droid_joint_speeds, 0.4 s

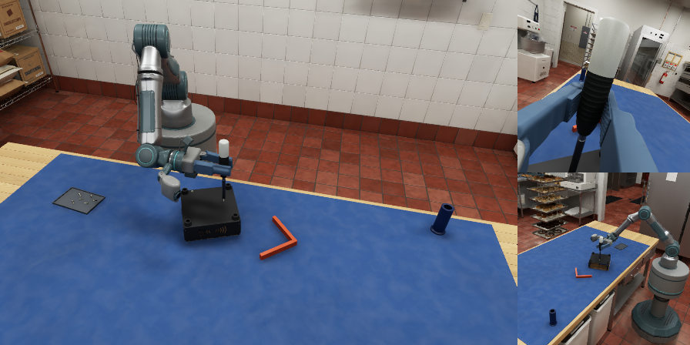R joints -17 41 102 103 80 35, 556 413 219, -2 100 -2, 100 2 1, 26. Torso joints 56. Base. Camera 1429 695 884, -79 -17 -59, -23 97 3

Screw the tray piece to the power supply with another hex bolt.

[0.02, 0.00, 0.03, -0.01, 0.02, -0.03, 1.00, 0.000, 0.000, 0.000, 0.000]
